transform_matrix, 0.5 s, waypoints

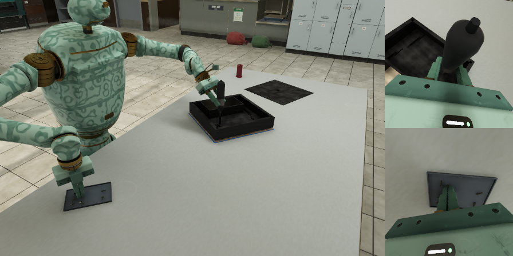R 434 -417 775, 0 0 -100, 43 90 0, 2. L 649 220 904, 74 -13 -67, -19 -98 -2, 35. Base. Camera 1088 -806 1407, -43 75 -50, 87 50 0
right matrix: -0.901 0.434 0.003 0.434 0.434 0.901 0.000 -0.417 -0.002 0.001 -1.000 0.775; gripper: 0.002
left matrix: 0.650 -0.189 0.736 0.649 -0.143 -0.982 -0.126 0.220 0.746 -0.023 -0.666 0.904; gripper: 0.035
base: 0.000 0.000 0.000

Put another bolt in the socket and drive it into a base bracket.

right matrix: -0.901 0.435 0.006 0.434 0.435 0.901 0.001 -0.417 -0.005 0.003 -1.000 0.774; gripper: 0.000
left matrix: 0.651 -0.181 0.737 0.649 -0.132 -0.983 -0.125 0.221 0.747 -0.016 -0.664 0.904; gripper: 0.026
base: 0.000 0.000 -0.001
